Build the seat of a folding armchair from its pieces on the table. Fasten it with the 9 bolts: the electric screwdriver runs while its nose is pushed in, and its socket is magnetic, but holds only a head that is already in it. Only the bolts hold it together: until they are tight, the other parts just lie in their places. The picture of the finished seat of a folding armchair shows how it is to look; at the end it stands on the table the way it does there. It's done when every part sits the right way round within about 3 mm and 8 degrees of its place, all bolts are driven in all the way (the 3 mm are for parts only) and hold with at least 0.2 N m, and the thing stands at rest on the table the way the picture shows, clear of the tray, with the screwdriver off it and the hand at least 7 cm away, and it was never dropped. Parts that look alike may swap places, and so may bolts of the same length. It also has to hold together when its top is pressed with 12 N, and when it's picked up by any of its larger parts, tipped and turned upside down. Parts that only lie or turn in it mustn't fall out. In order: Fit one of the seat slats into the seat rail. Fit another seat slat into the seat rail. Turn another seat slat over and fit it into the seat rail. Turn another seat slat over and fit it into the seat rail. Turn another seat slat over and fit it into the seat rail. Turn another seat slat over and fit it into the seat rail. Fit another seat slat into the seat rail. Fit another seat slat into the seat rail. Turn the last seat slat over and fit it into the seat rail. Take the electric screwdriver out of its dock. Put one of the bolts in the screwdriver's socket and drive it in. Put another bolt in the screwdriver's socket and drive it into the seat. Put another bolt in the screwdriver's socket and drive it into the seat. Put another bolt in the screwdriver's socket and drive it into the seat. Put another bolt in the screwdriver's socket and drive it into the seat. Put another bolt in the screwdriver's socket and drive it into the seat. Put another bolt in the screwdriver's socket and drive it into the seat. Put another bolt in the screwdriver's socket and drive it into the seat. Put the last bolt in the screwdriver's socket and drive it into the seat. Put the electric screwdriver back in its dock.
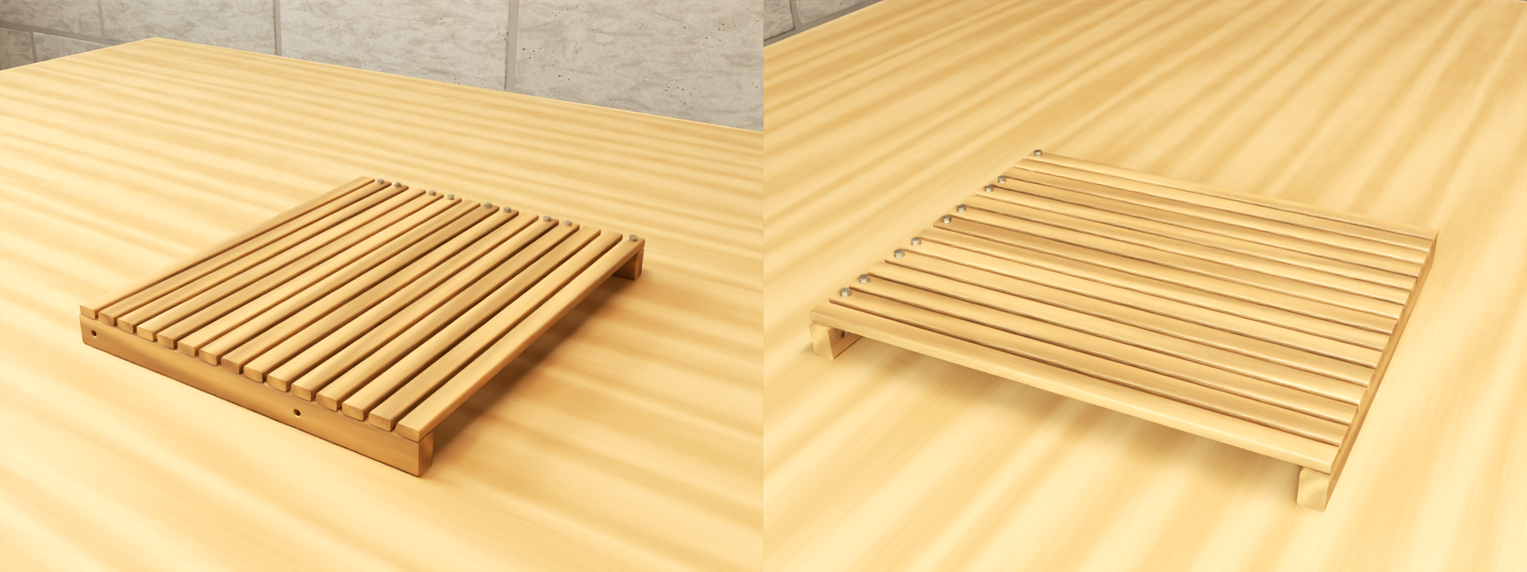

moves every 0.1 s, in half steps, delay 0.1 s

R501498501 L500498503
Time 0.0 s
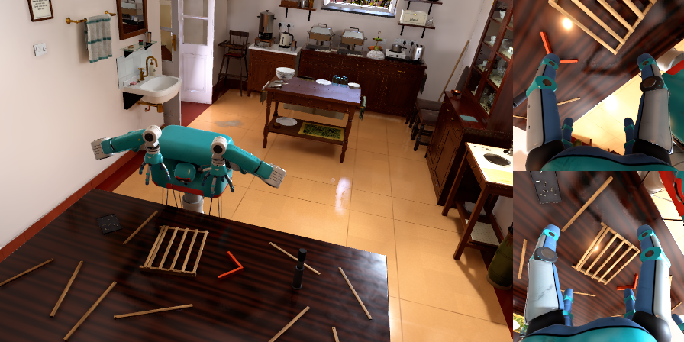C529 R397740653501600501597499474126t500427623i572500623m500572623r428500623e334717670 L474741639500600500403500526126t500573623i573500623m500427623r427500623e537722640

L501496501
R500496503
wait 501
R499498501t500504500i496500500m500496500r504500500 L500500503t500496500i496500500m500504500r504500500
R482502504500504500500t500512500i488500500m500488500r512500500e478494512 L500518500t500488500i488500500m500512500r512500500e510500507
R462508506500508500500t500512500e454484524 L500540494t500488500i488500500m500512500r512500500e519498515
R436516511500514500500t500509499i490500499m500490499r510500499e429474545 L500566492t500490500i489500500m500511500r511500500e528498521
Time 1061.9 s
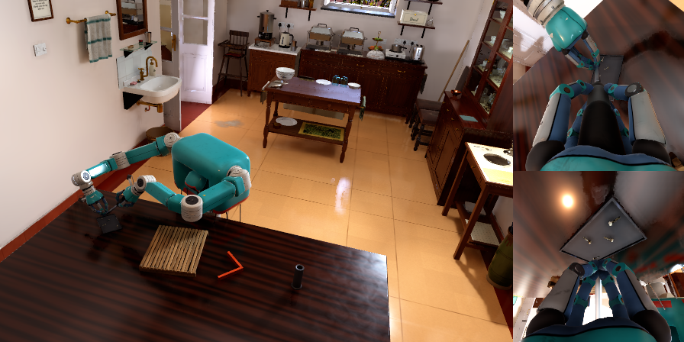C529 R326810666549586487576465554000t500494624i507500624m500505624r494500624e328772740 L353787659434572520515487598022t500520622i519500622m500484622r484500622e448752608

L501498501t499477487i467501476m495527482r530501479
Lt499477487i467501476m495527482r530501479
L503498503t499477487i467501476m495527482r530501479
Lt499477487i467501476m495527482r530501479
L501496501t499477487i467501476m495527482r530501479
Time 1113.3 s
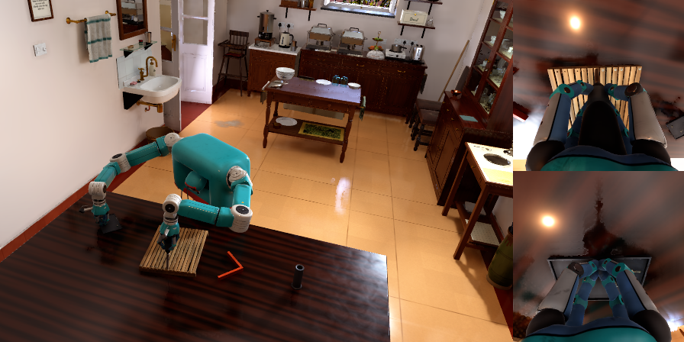C529 R325822660500600499524501597000t500494624i506500624m500506623r495500623e331771732 L426787584490599492424488436023t500519623i519500622m500484621r484500622e501747589

R501474499500502497500 L531502490505500526500t499482491i470494480m494531478r530494479
R501472501499506496500 L537506490505500531500t499482490i470494480m494531477r530494479
R501476507497518489500 L540510490506498533500t499482491i470494480m494531477r531495478
R503480511496532479500 L539510488508498534500t499482490i470494479m494532476r531495478
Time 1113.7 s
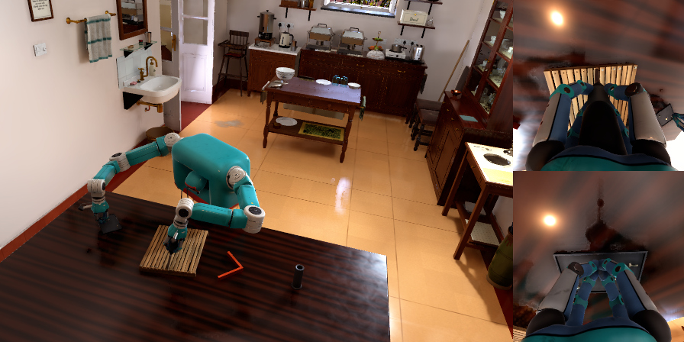C529 R325818660503600499527500596000t500494624i506500624m500505623r495500623e330770732 L432788582472596497427477435023t500519623i519500622m500484621r484500622e515748590

R502480514498540472500 L536512488506500533500t499482490i470494479m494532476r531495477
R502478514498544469500 L530510491503500527500t499482490i470494479m494532476r531494478
R502480514502546468500 L520504495501498518500t499482491i470494480m494531477r530494479
R500480514505546465500 L509496497500498508500t499481490i470494480m494531477r530494479
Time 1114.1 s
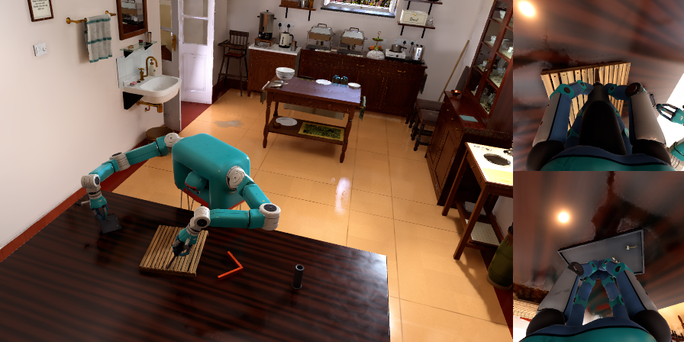C529 R326814663523597493555493583000t500494624i506500624m500505623r495500623e329771736 L438790581452588502434465434023t500520623i519500622m500484621r484500622e533747596

R500480514507544466500 L503482497t499482490i470494479m494531476r531495477
R500480514509542466500 L500464500497500500500t499481490i470494479m494532475r532495476
R501482513509534472500 L487458515491510503500t499481490i470494479m494533474r532495476
R503486509506524480500 L471468533487522504500t499481490i470494480m494532475r531495478
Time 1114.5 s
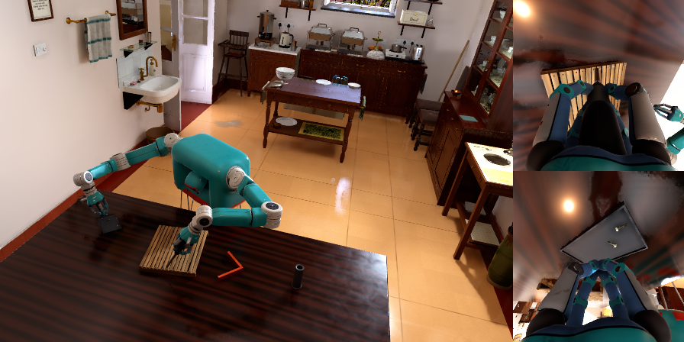C529 R326810665544589488574471561000t500494624i506500624m500505623r495500623e329773738 L438786581451587502434464434022t500520623i519500622m500484621r484500621e535746597

R501492504505514490500 L452478551481536507500t499481490i470494479m494532476r530494478
R500496503502504496500 L437486565477548508500t499481490i470494479m494531476r531495477
L431490573474554511500t499481490i470494479m494532475r531495477
L430488574473554512500t499481490i470494479m494532475r531495477
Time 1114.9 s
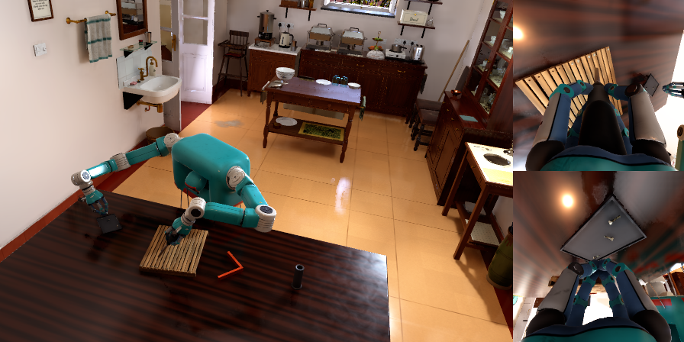C529 R326809666549586487576465554000t500494624i506500624m500505623r495500623e329773739 L427782592447585504420452463022t500520623i519500622m500484621r484500622e528748594

L431486576473552512500t499481490i470494479m494532475r531495477
L430490577473552512500t499481490i470494480m494532476r531495478
L428490579471552513500t499481490i470494480m494532476r531495478
L428488579470552515500t499481490i470494480m494532476r531495478
